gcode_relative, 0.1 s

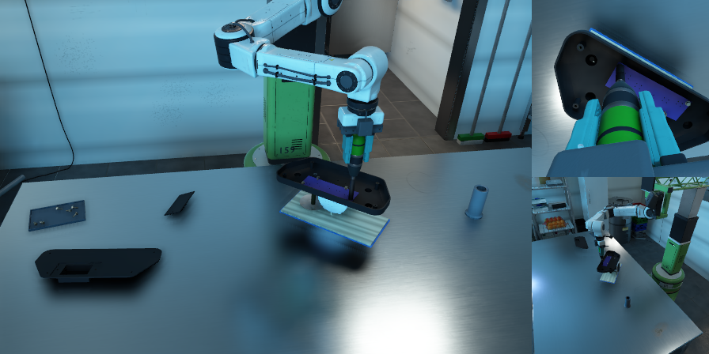R 783 2 251, 0 0 -100, -1 -100 0, 36. Base. Camera 1739 -351 844, -83 12 -55, 14 99 0

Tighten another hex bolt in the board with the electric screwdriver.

G91 G1 X0.0 Y0.0 Z0.0 A0.0 B0.0 C0.0 S0.4
